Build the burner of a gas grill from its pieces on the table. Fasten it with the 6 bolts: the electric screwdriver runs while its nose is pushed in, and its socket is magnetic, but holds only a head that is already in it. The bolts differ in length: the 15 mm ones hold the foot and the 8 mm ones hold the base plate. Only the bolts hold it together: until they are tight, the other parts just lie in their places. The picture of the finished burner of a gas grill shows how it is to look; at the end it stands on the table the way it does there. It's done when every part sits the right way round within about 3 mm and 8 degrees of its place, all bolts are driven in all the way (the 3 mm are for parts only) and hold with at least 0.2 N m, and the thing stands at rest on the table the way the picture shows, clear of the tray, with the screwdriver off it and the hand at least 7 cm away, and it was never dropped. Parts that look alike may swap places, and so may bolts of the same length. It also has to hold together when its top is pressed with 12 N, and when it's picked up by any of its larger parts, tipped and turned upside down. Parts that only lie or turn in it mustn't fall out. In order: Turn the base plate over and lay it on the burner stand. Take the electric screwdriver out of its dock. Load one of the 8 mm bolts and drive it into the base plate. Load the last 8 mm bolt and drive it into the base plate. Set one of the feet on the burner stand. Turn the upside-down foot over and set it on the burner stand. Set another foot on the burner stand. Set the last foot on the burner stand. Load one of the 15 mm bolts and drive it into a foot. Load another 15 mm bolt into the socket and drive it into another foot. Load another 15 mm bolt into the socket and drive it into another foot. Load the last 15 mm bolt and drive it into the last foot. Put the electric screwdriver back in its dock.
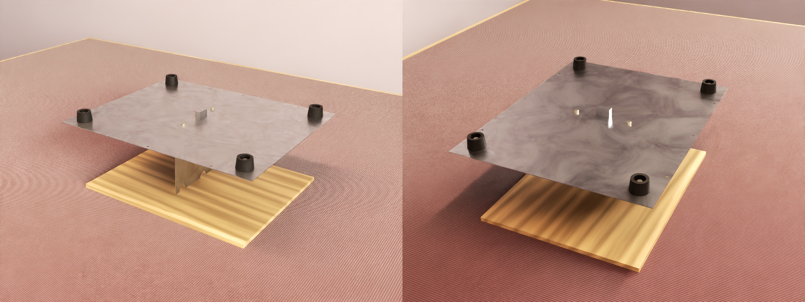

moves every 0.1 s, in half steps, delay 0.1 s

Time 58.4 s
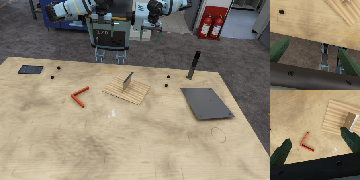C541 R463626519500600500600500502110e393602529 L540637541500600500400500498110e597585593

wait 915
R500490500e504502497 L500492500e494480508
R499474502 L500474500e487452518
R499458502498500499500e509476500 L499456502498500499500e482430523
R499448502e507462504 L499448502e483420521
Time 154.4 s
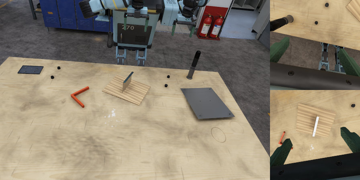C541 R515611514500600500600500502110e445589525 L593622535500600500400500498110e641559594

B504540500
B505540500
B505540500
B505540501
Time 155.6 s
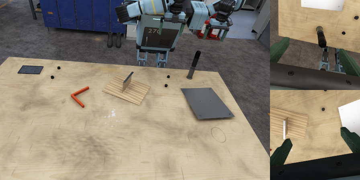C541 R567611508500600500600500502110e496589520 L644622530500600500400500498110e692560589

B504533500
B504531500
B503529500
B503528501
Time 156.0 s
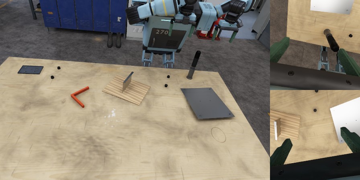C541 R581611507500600500600500502110e510589519 L658622529500600500400500498110e707560588

B503526500
B503524500
B503522500
R498500499 B502520500
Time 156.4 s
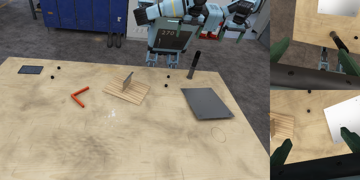C541 R593611506500600500600500502110e524589517 L671622528500600500400500498110e720560587

B502517500
B502515500
B502512500
B501510500
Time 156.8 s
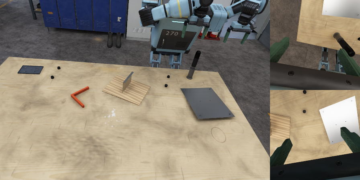C541 R599611505500600500600500502110e530589517 L677622528500600500400500498110e726560586

B501507500
B500505500
hold
hold
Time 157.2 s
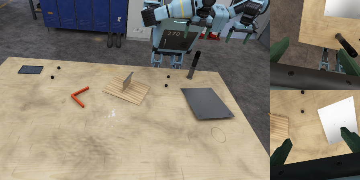C541 R602611505500600500600500502110e533589516 L679622527500600500400500498110e729560586

hold
hold
hold
hold
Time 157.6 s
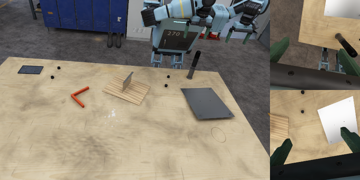C541 R602611505500600500600500502110e533589517 L679622527500600500400500498110e729560586

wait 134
L501500498
L504498495498498504500
L511496492498496508500
L520494487497494512500e517518515
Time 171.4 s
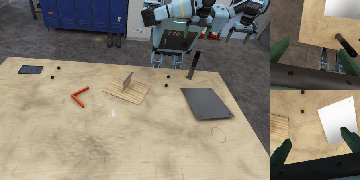C541 R602611505500600500600500502110e533589517 L680622527499600500400499497110e730560586

L528494483495490515500
L536494477493488519500e528534525
L542496474493488523500
L548498470491486527500e534552526
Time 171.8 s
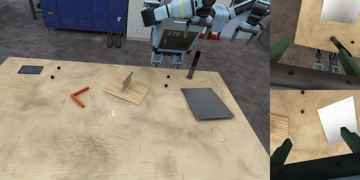C541 R602611505500600500600500502110e533589517 L685620523488599496401487491110e735566590

L555504469491486531500e533560527
L558510468490486533500
L560520465490486535500e536582518
L559530462490486535500e530584512
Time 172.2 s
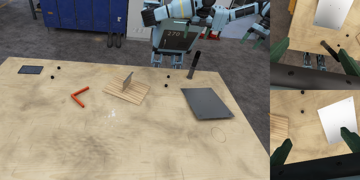C541 R602611505500600500600500502110e533589517 L698622516463592486410461481110e744585596

L552542461491488536500e524592505
L544556459491490536500
L534562454491492536500
L519572452492496534500
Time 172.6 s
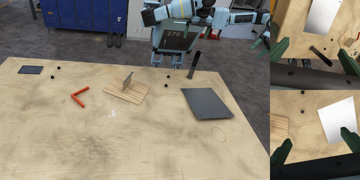C541 R602611505500600500600500502110e533590516 L708630508443579477424439478110e748601597

L505580449495498533500e497596465
L486582446496502531500e491594455
L470578443494504526500e482584449
L457580446496506522500e476578444
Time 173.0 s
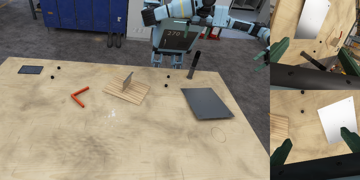C541 R602610505500600500600500502110e533589517 L710646497426561473442421481110e748621589

L446570447497506521500e471564441
L435572451498508517500e467558440
L432560453497510514500e466548441
L433552459497510510500
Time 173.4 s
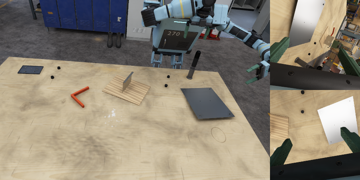C541 R602611505500600500600500502110e533589517 L699663486415548477454412485110e742637576

L435544464496510507500e465530448
L439534470497510505500
L447526476498508504500e474514463
L455524483499506502500
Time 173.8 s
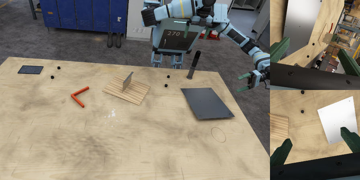C541 R602611505500600500600500502110e533589517 L683673477410541484460409491110e733645562

L469514485497504501500
L479510492497504501500e490502484
hold
L498500499
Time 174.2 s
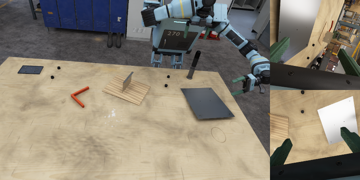C541 R602611505500600500600500502110e533589517 L677676475409540486460408494110e730646559

hold
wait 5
R500500500500500500460 L500502500
R497502496503502499460 L498510499501500503500
R494506495504506495460e485494504 L494522499499500506500
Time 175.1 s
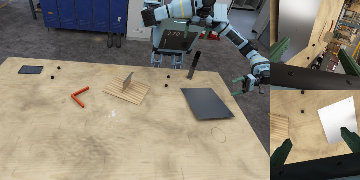C541 R602611505500600501600500502096e533590516 L677677475409540486461408494110e730646559

R488510488508514493460e471490506 L492536498498500508500e486524497
R482512482511520492460e463492507 L489544499499500511500
R477514478514524489460e456494508 L491540496497500510500
R473530473518526486500e450506507 L491552500500500509500e478530494
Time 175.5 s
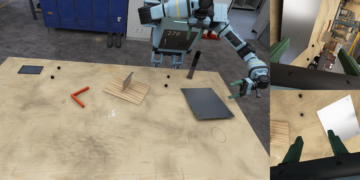C541 R599612502506600506599495491049e528588518 L675683474407533486467406495110e727650558

R473524473519528485500e449510509 L496534498
R472520475519528485500 L499522502e496516500
R475514474517530484500e459522507 L501502498
R471528473519530485500 L499514502
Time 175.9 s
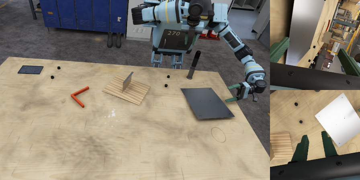C541 R593618497519597518594487469030e518590519 L674690474406531486470405495110e723654557

R473518473516528486500
R475522474518528486500
R475524474519530485500
R475522474519530485500
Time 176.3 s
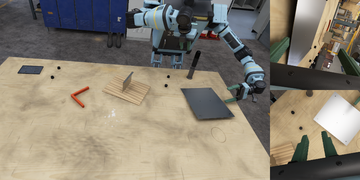C541 R587623490536590525581482444030e508599520 L674691474406531486470405495110e723655557

R473522473519528485500
R473520473519528485500
R473522473518530486500
R473522473518528486500
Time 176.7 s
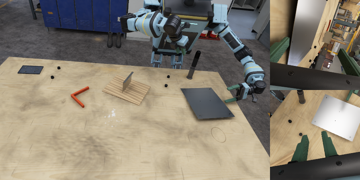C541 R581627485550582527567483428030e503604522 L674691474406531486470405495110e723655557

R473522473518528486500
R473522473519530485500
R473522473517530484500
R473522473517528484500
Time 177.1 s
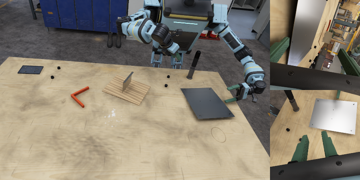C541 R575633479566571525545488412030e495612526 L674691474406531486470405495110e723655557

R473522473518528486500
R475520474518528486500
R477518478515524487500
R482516482512520490500
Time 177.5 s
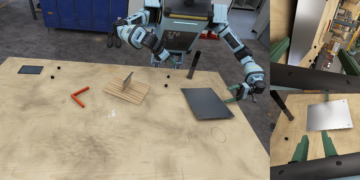C541 R570637474576562519528496404030e491617529 L674691474406531486470405495110e723655557

R486510487508514493500
R493506492504508495500
R497504496503504499500
hold
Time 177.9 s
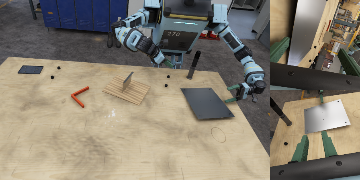C541 R567639471581557516519500402030e489620531 L674691474406531486470405495110e723655557

hold
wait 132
L497504501
L495508502
L493510501
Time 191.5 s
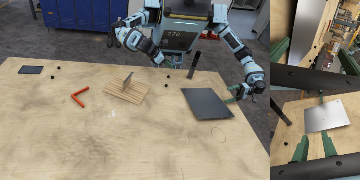C541 R567639471580557515519500402030e489620531 L674691474406531486470405495110e723655557

L492508498
L492506498
L492504498
L492502498
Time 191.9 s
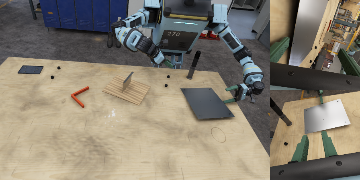C541 R567639471580557515519500402030e489620531 L672693474406531486470405495110e722656557

L492500498
L492500498
L492500498
L489500499499500502500
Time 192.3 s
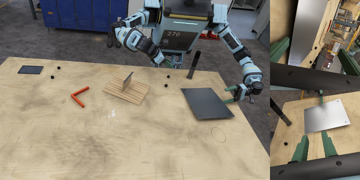C541 R567639471580557515519500402030e489620531 L671693474406531486470405495110e722657556

L489498499
L487498498500500504500
L486498497499500506500
L481498498498500508500
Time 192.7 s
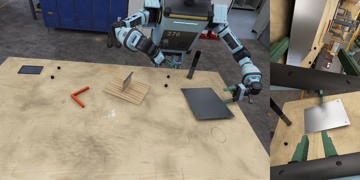C541 R567639471580557515519500402030e489620531 L669693473405529486471404495110e721657556

L478498496498500508500
L475498497498500508500
L475498497499500506500
L478498496499500506500
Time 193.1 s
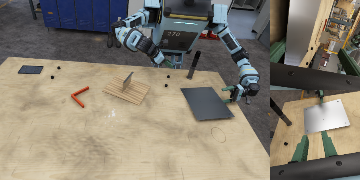C541 R567639471580557515519500402030e489620531 L663693473404523485477403497110e718660555

L481498498
L486498497
L490498497e497494496
hold
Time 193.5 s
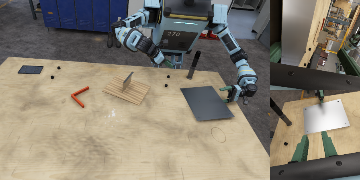C541 R567639471580557515519500402030e489620531 L660692472403521485479402497110e717661555

R500500500
hold
hold
hold
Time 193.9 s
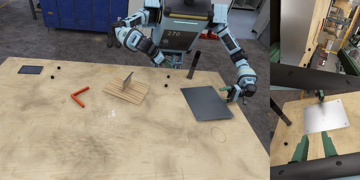C541 R567639471580557516519500402030e489619531 L659692472403521485479402497110e716660554

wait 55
L500500500500500500488
hold
L500500500501500498474
hold
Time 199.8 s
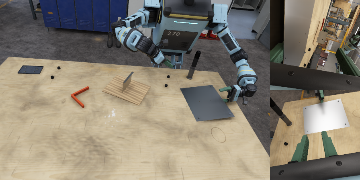C541 R567639471580557515519500402030e489619531 L660692472403521485479402497099e716660554

L500500500500500496476
L500500500500500496500
L500500500500500496473
L500500500501500494500
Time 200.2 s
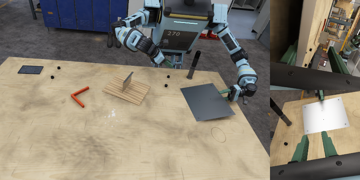C541 R567639471580557515519500402030e489619531 L660693472404524485477403497054e717660555

L500500500501500494475
L502500501501500494500
L502500501501500494483
hold
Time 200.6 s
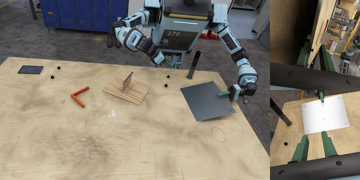C541 R567639471580557515519500402030e489619531 L660693472405527486473404496022e718659555

L500500500502500496500
L500500500502500496500
hold
hold
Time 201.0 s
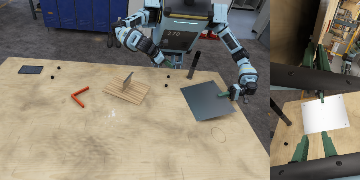C541 R567639471580557515519500402030e489619531 L660693472406531486470405495008e719658555

L500500500500500500492
hold
hold
L500498500
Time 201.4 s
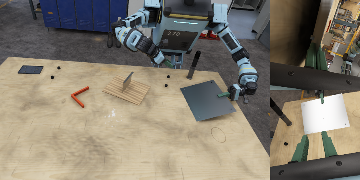C541 R567639471580557515519500402030e489619531 L660693472406531486470405495000e719658555

hold
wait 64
L500496500501500498500
L498488499501500494500
L494478499501500489500
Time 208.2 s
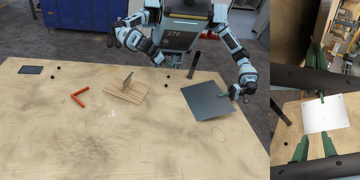C541 R567639471580557515519500402030e489619531 L660693472406532486469405495001e719658555

L491472500503500486500
L489466499502500481500
L486462497503500479500
L484460497504500478500
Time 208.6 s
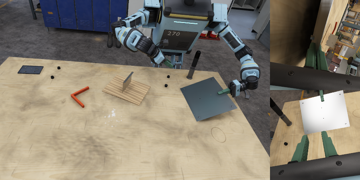C541 R567639471580557516519500402030e489619531 L657686472411544487456410493001e722653554

L479458497503500475500
L475456497503500475500
L471454495504500473500e498454468
L468452493505500471500
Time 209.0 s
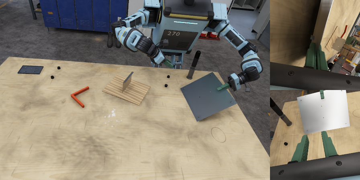C541 R567639471580557516519500402030e489619531 L652678471422561488440421490001e724645550

L465454494505500471500
L461454494505500471500
L456456494505500471500
L453456492504500473500
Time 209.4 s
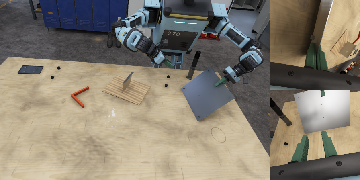C541 R568639471580557516519500402030e489619531 L644668469439579491422439487001e720634540

L450460493504502473500
L448462492504502473500
L448468492504500473500e431452451
L448470492504500473500
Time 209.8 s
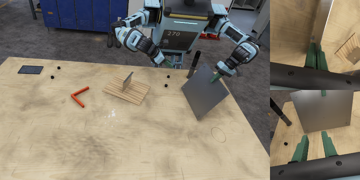C541 R567639471580557516519500402030e489619531 L634661467459591494410459486001e708625529

L450472493504500473500
L452478494504500473500
L453478492502500477500
L454480493503500479500
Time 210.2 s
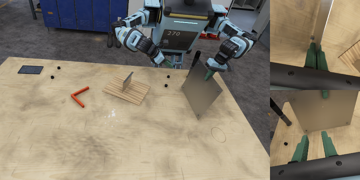C541 R567639471580557516519500402030e489619531 L623656466480598498403480484001e691616520

L460484496503500479500
L464488496502500481500
L469492496501500485500
L475492497501500489500
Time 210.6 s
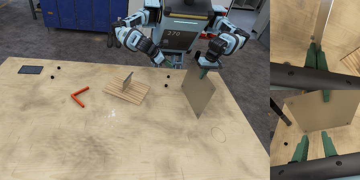C541 R567639471580557516519500402030e489619531 L614653464497600500401497484001e672609516

L487494500
L496496500
L500498500500500500500
hold
